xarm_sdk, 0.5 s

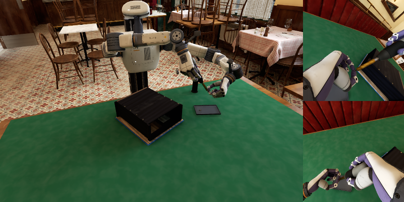R 613 179 1032, 1 63 -78, 83 -44 -34, 25, tips 15 24 124, 24 62 126, 6 66 125, -11 44 56, -22 41 51. L 607 255 908, -31 -87 -38, -95 26 18, 0, tips 18 -38 106, 19 -51 108, 6 -44 69, -10 -41 61, -21 -40 55. Base. Camera 1362 -283 1441, -81 22 -55, 29 96 -4
right.set_servo_cartesian([613.3, 178.7, 1032.3, -156.3, -31.7, 49.3])
right.set_gripper_position(219)
right.move_thumb(15.2, 23.9, 124.0)
right.move_index(23.6, 61.7, 125.5)
right.move_middle(6.2, 65.6, 125.3)
right.move_ring(-10.6, 43.6, 55.8)
right.move_little(-21.9, 41.4, 50.8)
left.set_servo_cartesian([607.4, 255.1, 908.2, 155.1, -65.5, -82.7])
left.set_gripper_position(0)
left.move_thumb(17.6, -38.4, 106.3)
left.move_index(19.4, -51.4, 107.8)
left.move_middle(6.4, -43.6, 69.1)
left.move_ring(-9.5, -40.8, 61.2)
left.move_little(-21.0, -40.1, 55.4)
base.move(0.0, 0.0, 0.0)

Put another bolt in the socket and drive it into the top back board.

right.set_servo_cartesian([612.8, 178.4, 1033.3, -156.3, -31.6, 49.3])
right.set_gripper_position(85)
right.move_thumb(16.0, 47.8, 117.0)
right.move_index(22.8, 54.4, 123.2)
right.move_middle(5.7, 51.4, 119.2)
right.move_ring(-10.8, 43.7, 55.5)
right.move_little(-21.4, 41.3, 51.2)
left.set_servo_cartesian([607.1, 255.3, 908.5, 155.1, -65.4, -82.6])
left.move_thumb(17.8, -40.1, 105.7)
left.move_index(19.8, -49.4, 106.4)
left.move_middle(6.3, -43.7, 68.4)
left.move_ring(-9.6, -40.8, 61.3)
left.move_little(-21.6, -40.1, 54.5)
base.move(0.0, 0.2, 0.0)
